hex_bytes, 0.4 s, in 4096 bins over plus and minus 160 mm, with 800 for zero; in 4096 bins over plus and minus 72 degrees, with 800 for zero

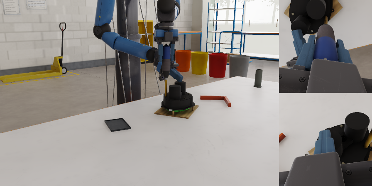R 184 248 1210, 51 40 -76, -83 1 -55, 0. L 113 148 1157, 1 100 1, -99 1 -16, 39. Base. Camera 389, 0 25 97, 100 1 0

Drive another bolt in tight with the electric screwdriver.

800800800800800800FFF800800800800800800FFF800800800
